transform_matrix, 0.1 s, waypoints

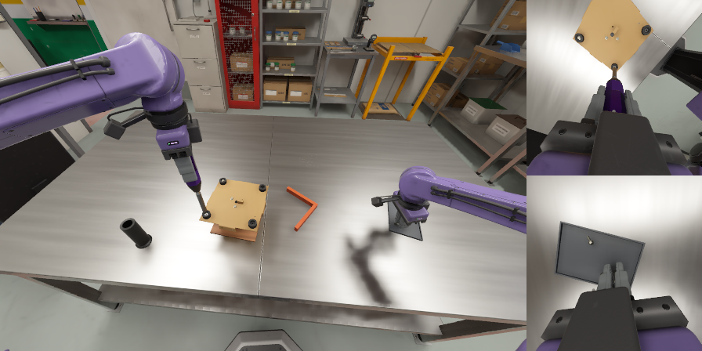R 451 -485 19, 0 -31 -95, -100 1 -1, 9. L 457 151 282, 0 0 -100, -97 -25 0, 34. Base. Head -3 45. Camera 132 -4 583, 71 -3 -71, -5 -100 0
right matrix: -0.008 -1.000 0.003 0.451 -0.952 0.007 -0.307 -0.485 0.307 -0.006 -0.952 0.019; gripper: 0.009
left matrix: 0.250 -0.968 0.000 0.457 -0.968 -0.250 0.000 0.151 0.000 0.000 -1.000 0.282; gripper: 0.034
base: 0.000 0.000 0.000
head: -0.046 0.786

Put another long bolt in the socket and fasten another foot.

right matrix: -0.012 -1.000 0.001 0.451 -0.956 0.011 -0.294 -0.485 0.294 -0.004 -0.956 0.018; gripper: 0.010
left matrix: 0.261 -0.965 0.000 0.456 -0.965 -0.261 0.002 0.151 -0.002 0.000 -1.000 0.277; gripper: 0.024
head: -0.049 0.786
